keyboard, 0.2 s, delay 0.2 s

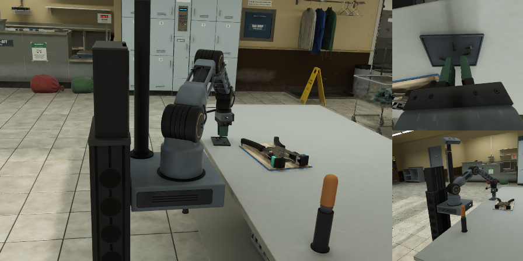R 149 526 1713, 3 100 1, -24 0 97, 15. Base. Camera 567, 1 29 96, 100 -5 0

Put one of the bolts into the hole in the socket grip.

> f5 s1 q1 x6
